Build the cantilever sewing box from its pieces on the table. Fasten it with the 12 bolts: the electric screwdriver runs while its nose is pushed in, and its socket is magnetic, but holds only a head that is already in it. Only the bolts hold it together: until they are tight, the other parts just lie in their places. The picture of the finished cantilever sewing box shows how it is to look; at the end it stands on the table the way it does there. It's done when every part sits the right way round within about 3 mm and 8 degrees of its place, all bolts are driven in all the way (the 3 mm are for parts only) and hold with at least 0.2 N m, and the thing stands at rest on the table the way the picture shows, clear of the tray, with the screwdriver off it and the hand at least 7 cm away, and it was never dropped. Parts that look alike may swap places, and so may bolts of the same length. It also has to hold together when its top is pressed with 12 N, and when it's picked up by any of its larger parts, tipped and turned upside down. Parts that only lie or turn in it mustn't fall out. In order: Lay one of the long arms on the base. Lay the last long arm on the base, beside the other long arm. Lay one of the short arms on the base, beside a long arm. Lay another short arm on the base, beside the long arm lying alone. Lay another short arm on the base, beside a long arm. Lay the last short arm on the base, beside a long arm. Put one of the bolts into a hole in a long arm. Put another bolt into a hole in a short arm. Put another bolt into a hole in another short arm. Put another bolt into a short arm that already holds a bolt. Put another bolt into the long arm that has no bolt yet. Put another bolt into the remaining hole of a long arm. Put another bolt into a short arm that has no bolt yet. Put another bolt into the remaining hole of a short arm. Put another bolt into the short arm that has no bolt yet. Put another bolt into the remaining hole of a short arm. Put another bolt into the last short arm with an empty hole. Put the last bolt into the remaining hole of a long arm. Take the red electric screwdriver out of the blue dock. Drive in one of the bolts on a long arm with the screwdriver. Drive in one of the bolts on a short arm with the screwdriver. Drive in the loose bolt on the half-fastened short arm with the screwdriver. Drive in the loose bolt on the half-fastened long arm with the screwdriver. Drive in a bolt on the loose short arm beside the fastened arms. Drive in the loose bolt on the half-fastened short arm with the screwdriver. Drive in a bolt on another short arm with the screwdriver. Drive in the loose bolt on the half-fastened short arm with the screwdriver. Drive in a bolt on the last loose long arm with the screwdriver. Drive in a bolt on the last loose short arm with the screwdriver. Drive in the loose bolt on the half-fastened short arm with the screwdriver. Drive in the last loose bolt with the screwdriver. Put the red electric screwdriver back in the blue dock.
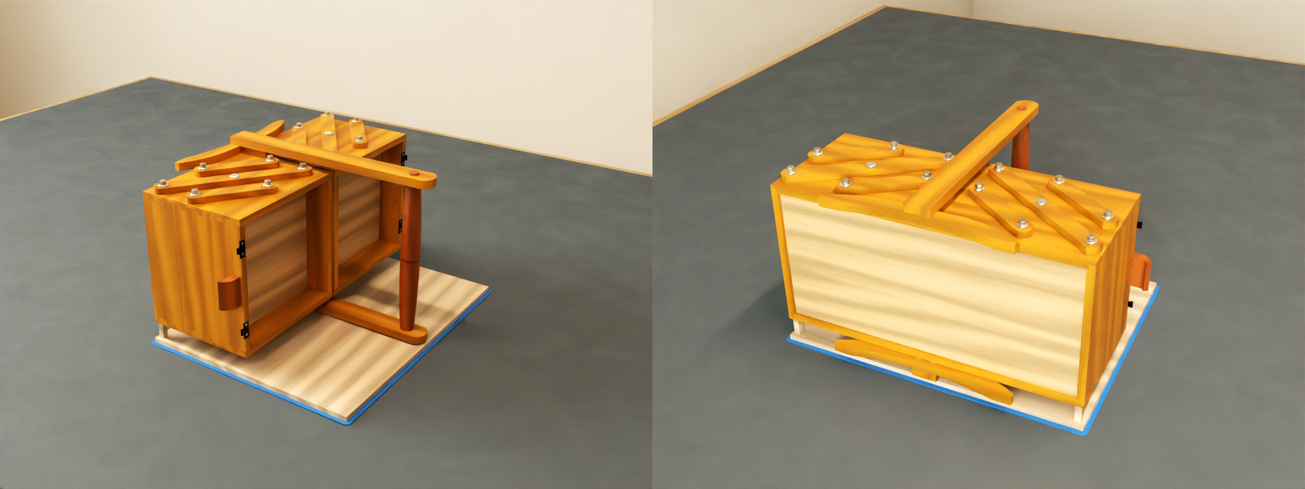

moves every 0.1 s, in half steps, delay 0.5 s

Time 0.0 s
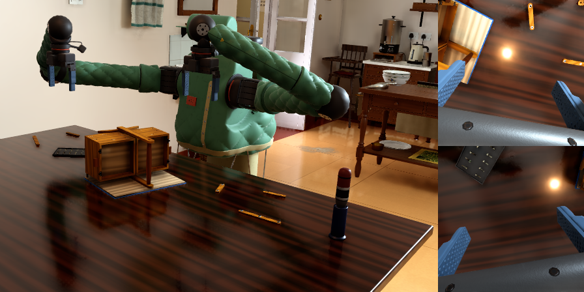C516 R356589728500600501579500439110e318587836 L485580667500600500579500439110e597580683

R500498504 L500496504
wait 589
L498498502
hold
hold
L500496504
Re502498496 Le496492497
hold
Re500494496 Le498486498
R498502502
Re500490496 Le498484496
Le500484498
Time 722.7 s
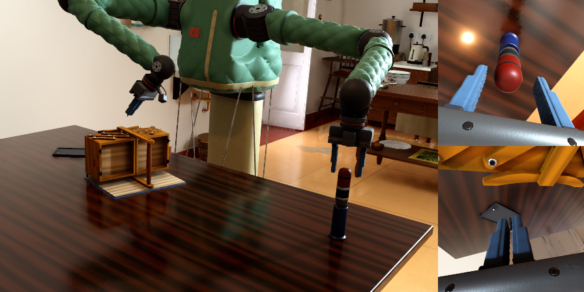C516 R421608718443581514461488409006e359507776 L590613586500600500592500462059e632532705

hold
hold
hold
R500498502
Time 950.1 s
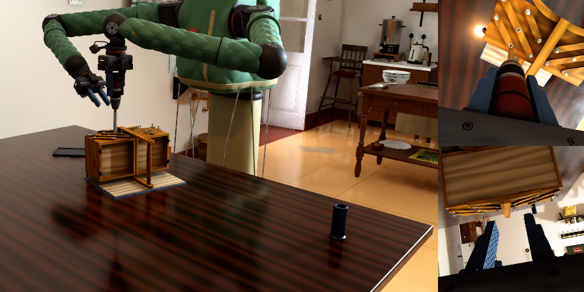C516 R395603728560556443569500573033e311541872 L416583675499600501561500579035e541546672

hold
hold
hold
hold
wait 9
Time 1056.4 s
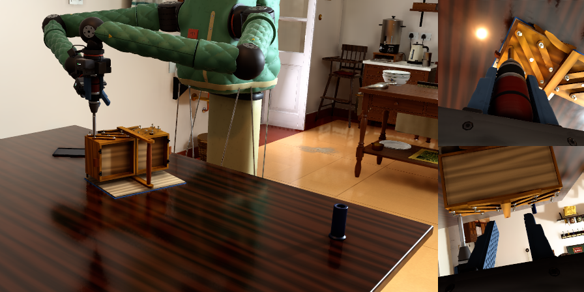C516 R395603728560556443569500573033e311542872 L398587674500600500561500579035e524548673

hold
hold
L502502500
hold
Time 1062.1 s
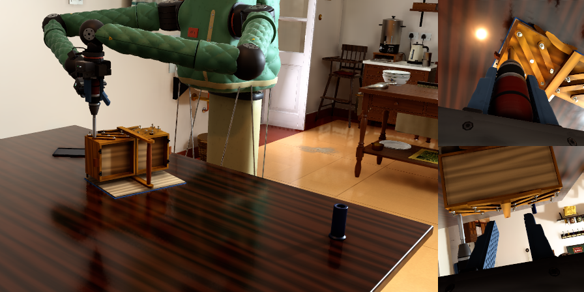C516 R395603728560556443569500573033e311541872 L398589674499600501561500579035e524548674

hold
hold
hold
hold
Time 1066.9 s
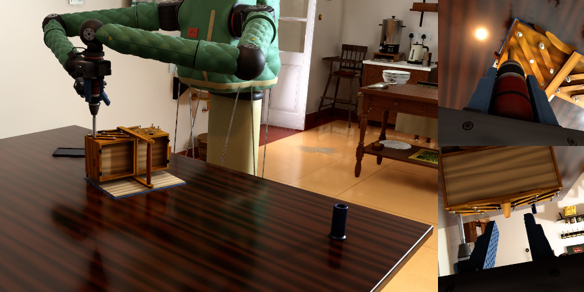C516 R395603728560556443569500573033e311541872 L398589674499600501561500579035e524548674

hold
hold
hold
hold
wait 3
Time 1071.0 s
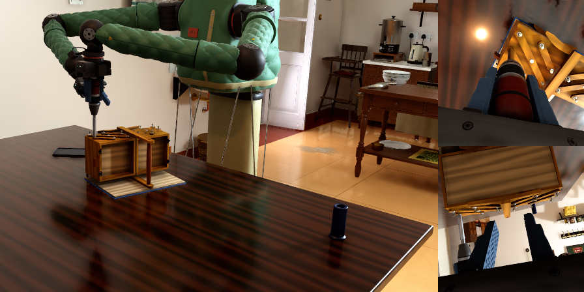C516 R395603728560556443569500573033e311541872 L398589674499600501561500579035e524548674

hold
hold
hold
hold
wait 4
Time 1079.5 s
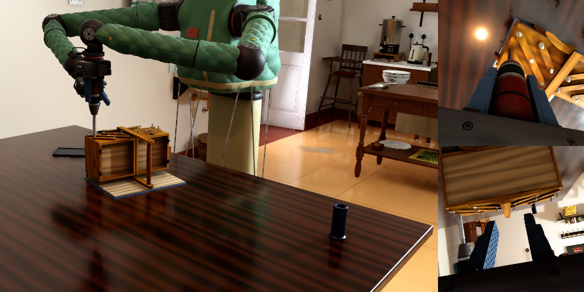C516 R395603728560556443569500573033e311541872 L398589674499600501561500579035e524548674

hold
hold
hold
hold
hold
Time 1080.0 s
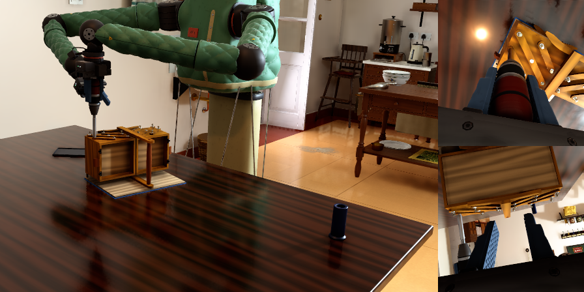C516 R395603728560556443569500573033e311541872 L398589674499600501561500579035e524548674

hold
hold
hold
hold
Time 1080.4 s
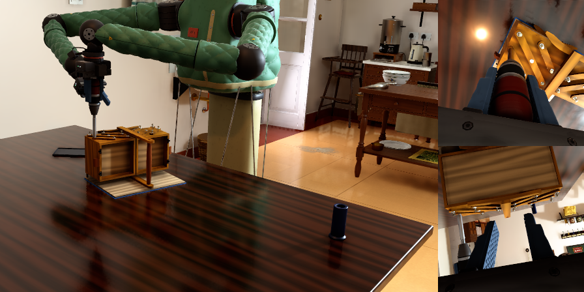C516 R395603728560556443569500573033e311541872 L398589674499600501561500579035e524548674

hold
hold
hold
hold
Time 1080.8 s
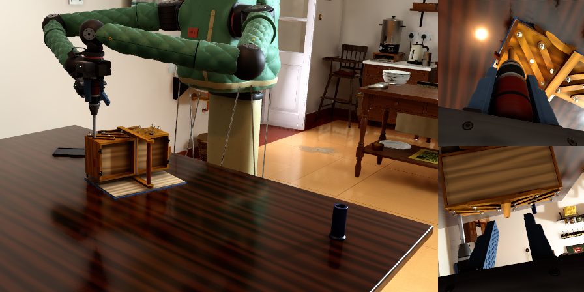C516 R395603728560556443569500573033e311541872 L398589674499600501561500579035e524548674

hold
hold
hold
hold
hold
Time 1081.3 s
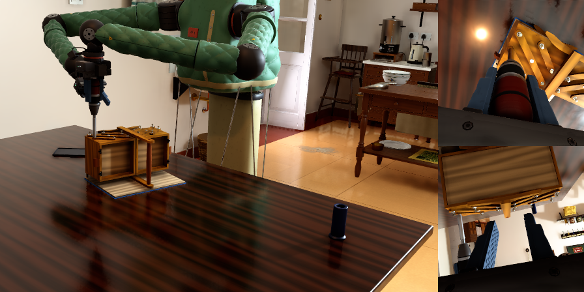C516 R395603728560556443569500573033e311541872 L398589674499600501561500579035e524548674

hold
hold
hold
hold
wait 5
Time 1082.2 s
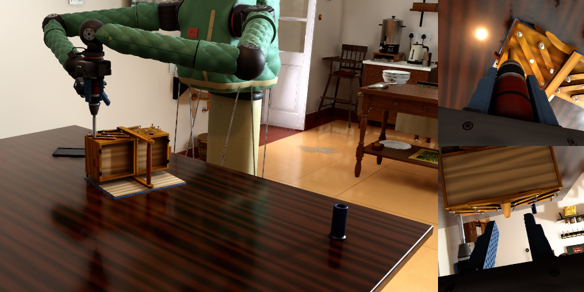C516 R395603728560556443569500573033e311541872 L398589674499600501561500579035e524548674

hold
hold
hold
hold
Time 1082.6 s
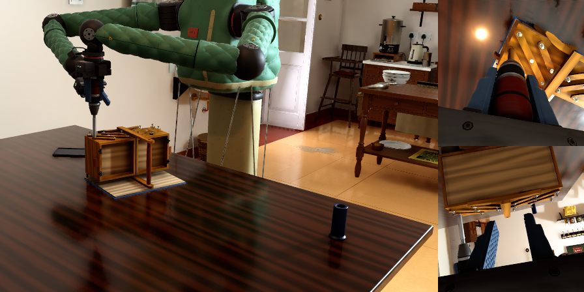C516 R395603728560556443569500573033e311541872 L398589674499600501561500579035e524548674

hold
hold
hold
hold
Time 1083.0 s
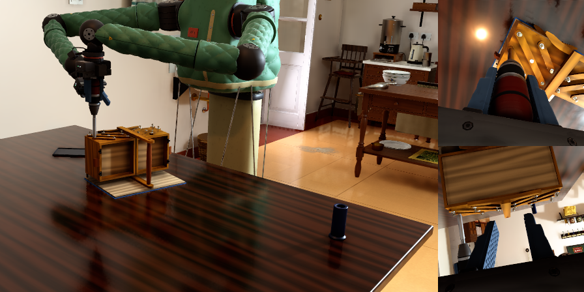C516 R395603728560556443569500573033e311541872 L398589674499600501561500579035e524548674

hold
hold
hold
hold
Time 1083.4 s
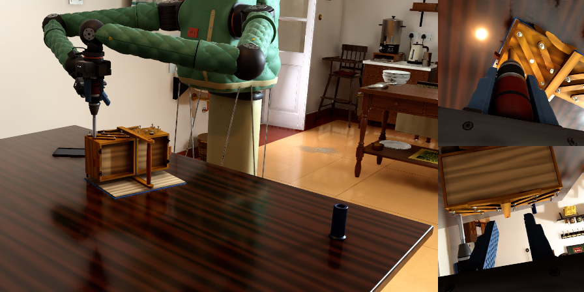C516 R395603728560556443569500573033e311541872 L398589674499600501561500579035e524548674

hold
hold
hold
hold
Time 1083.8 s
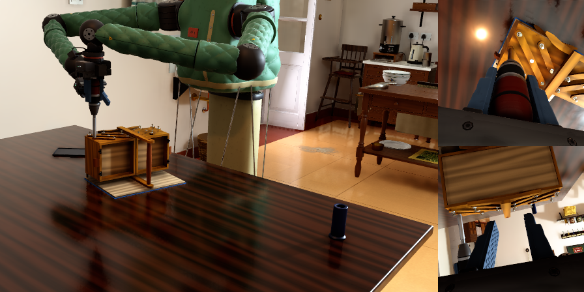C516 R395603728560556443569500573033e311541872 L398589674499600501561500579035e524548674

hold
hold
hold
hold
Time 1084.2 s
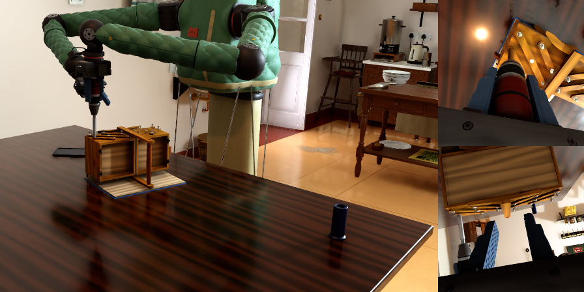C516 R395603728560556443569500573033e311541872 L398589674499600501561500579035e524548674

hold
hold
hold
hold
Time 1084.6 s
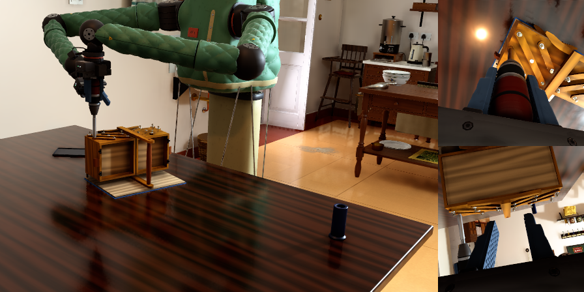C516 R395603728560556443569500573033e311541872 L398589674499600501561500579035e524548674

hold
hold
hold
hold
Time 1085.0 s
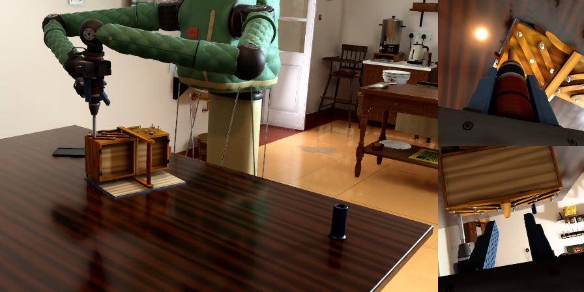C516 R395603728560556443569500573033e311541872 L398589674499600501561500579035e524548674

hold
hold
hold
hold
L504498500
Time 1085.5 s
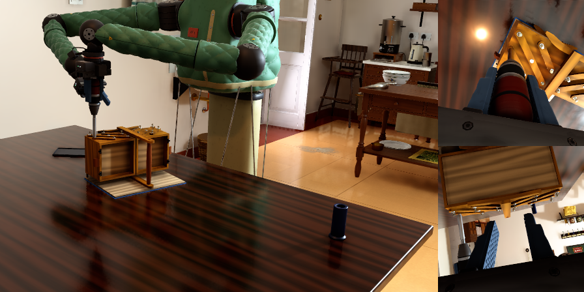C516 R395603728560556443569500573033e311541872 L398589674499600501561500579035e524548674

L504484502
L501472508
L491464523
L482466536
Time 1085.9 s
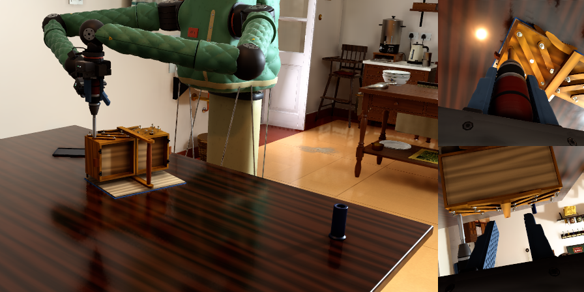C516 R395603728560556443569500573033e311541872 L398589674499600501561500579035e524548674

L482478538
L487490528
L496494515e480498502
hold
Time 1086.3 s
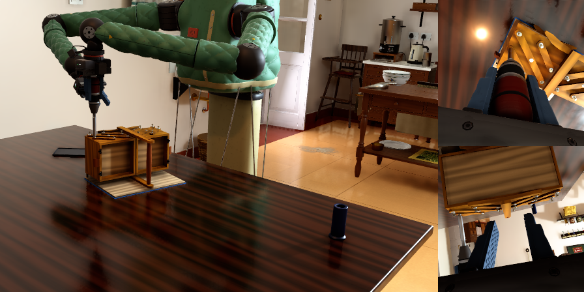C516 R394603728560556443569500573033e311541872 L398587675500600500561500579035e524548674

hold
L504496500
hold
hold
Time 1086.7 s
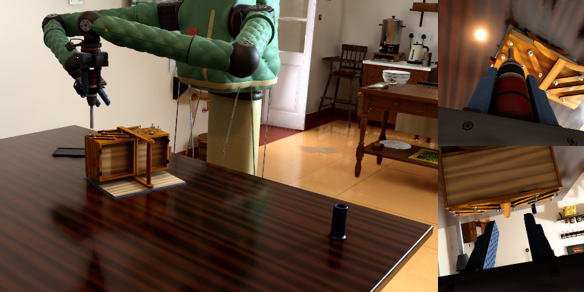C516 R394602728560556443569500573033e311541872 L394582681500600500561500579035e519547674

hold
hold
hold
hold
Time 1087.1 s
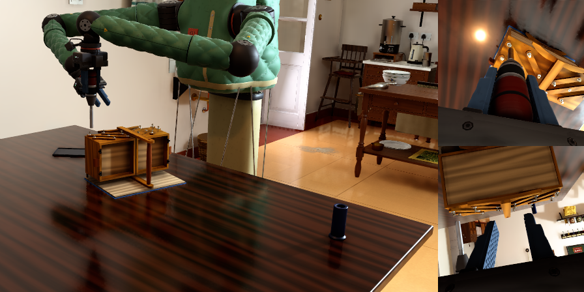C516 R395603728560556443569500573033e311541872 L394583682500600500561500579035e519546674

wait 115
L500498502
L494504503
L494508503
L498506502
L502504502
L502502502
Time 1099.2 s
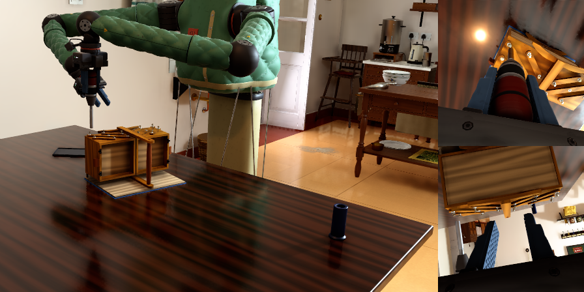C516 R395603728560556443569500573033e311541872 L394583682500600500561500579035e519546674

L504500502
L502498502
L502498500
L502498500
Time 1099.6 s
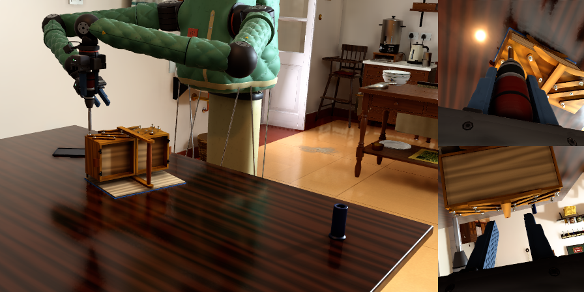C516 R394603728560556443569500573033e311541872 L392585682500600500561500579035e518547674

L502498498
hold
L502498500
hold
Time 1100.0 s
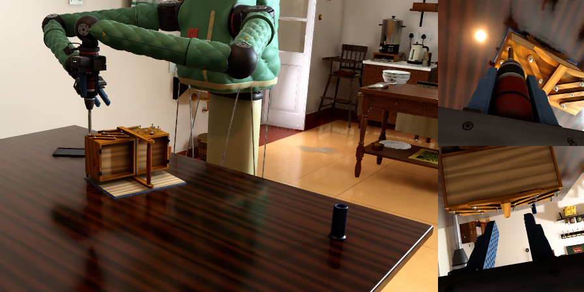C516 R395603728560556443569500573033e311541872 L392586682500600500561500579035e518547674

L504498500
hold
L504500500
L502500502
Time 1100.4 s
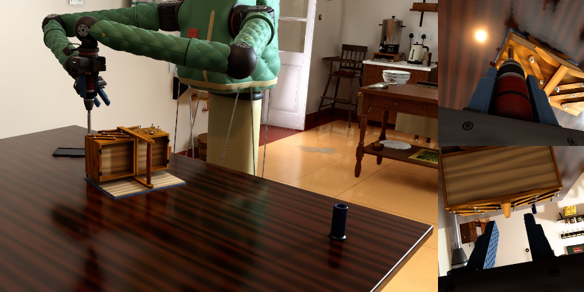C516 R394603728560556443569500573033e311541872 L392587682500600500561500579035e518548675

hold
hold
hold
hold
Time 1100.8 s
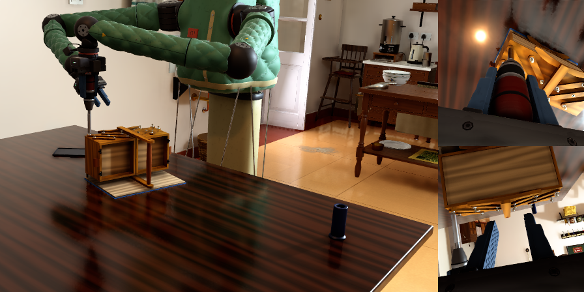C516 R395603728560556443569500573033e311541872 L392587682500600500561500579035e518548675

hold
hold
hold
hold
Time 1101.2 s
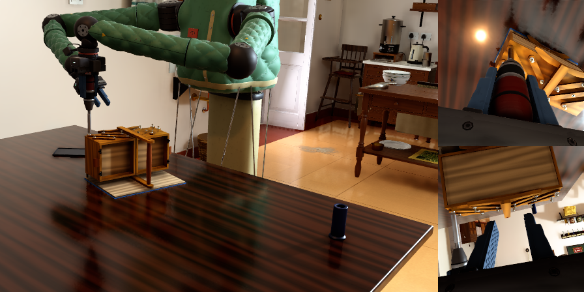C516 R395603728560556443569500573033e311541872 L392587682500600500561500579035e517548675

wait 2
L502502502
hold
L502504500
hold
L502502500
hold
L504502500
L506502501
hold
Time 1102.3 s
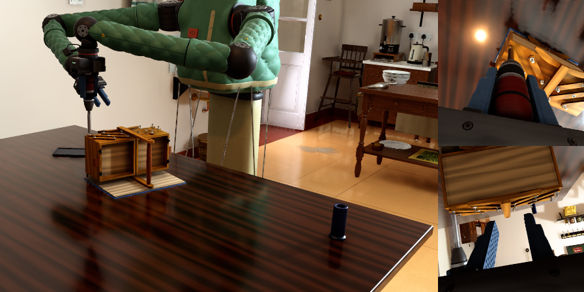C516 R395603728560556443569500573033e311541872 L392587682500600500561500579035e517548675

L504504503
hold
hold
L502502502
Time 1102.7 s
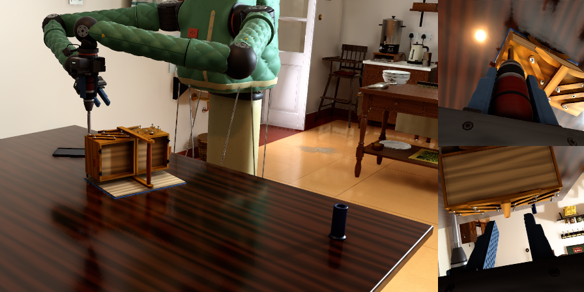C516 R395603728560556443569500573033e311541872 L392587682500600500561500579035e517548675

hold
L502502500
L502504500
hold
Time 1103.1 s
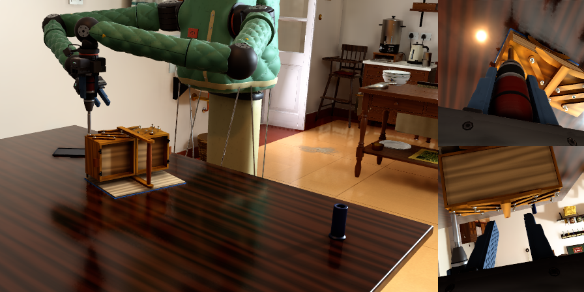C516 R395603728560556443569500573033e311541872 L392587682499600500561501579035e518548675

hold
L504502502
hold
L504504502
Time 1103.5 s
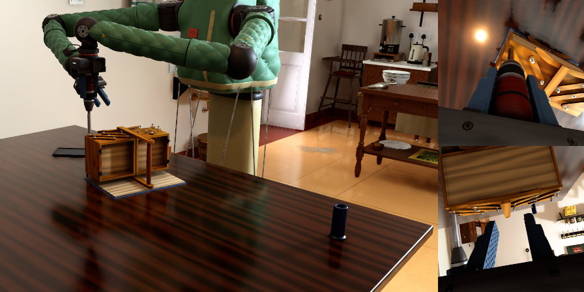C516 R395603728560556443569500573033e311541872 L392587682500600500561500579035e517548675

hold
hold
L502504502
hold
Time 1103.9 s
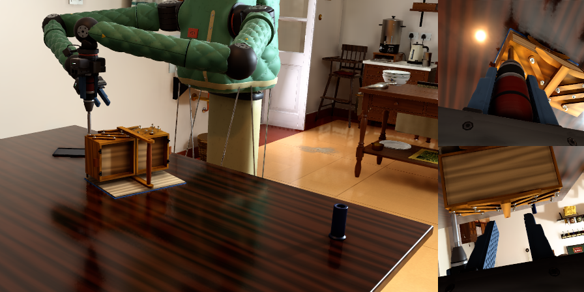C516 R395603728560556443569500573033e311541872 L392588682500600500561500579035e517548675

hold
hold
hold
L504504500
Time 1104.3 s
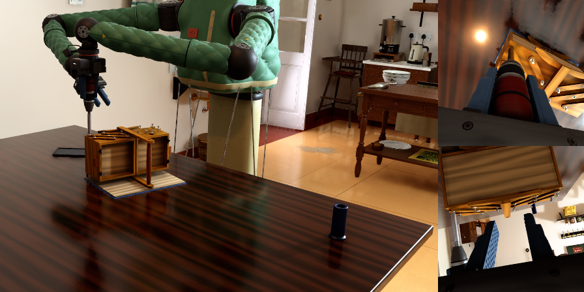C516 R395603728560556443569500573033e311541872 L392588682500600500561500579035e518549675

hold
hold
L502504502
hold
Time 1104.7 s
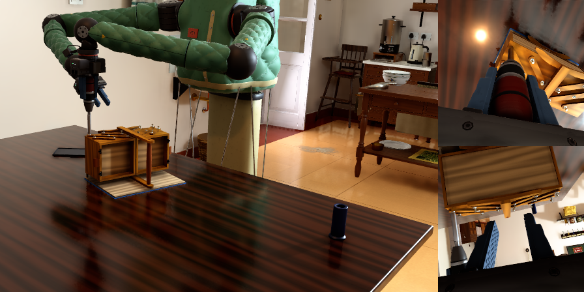C516 R395603728560556443569500573033e311541872 L392588682500600500561500579035e517548675

hold
hold
hold
hold
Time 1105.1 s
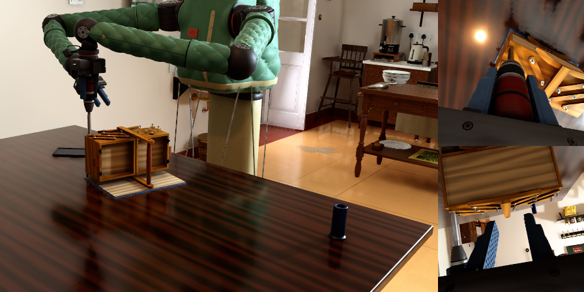C516 R395603728560556443569500573033e311541872 L392588682500600500561500579035e518549675

hold
L504504500
hold
hold
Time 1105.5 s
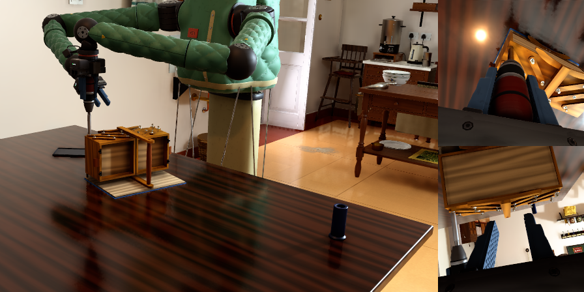C516 R395603728560556443569500573033e311541872 L392588682500600500561500579035e517549675

L502504502
hold
hold
hold
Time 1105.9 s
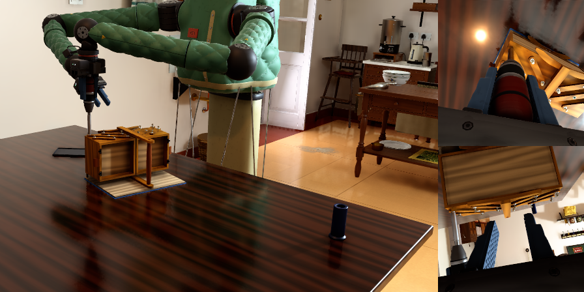C516 R395603728560556443569500573033e311541872 L392588682500600500561500579035e517549675

L504504502
hold
hold
L502504502
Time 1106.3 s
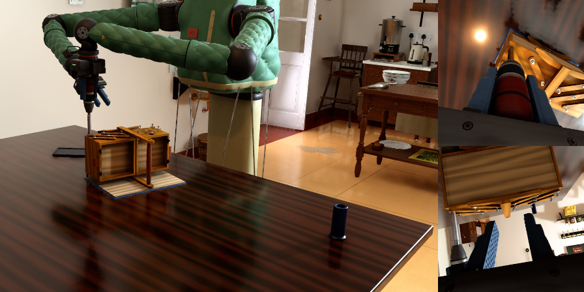C516 R395603728560556443569500573033e311541872 L392589682500600500561500579035e517549675

hold
hold
L504504502
hold
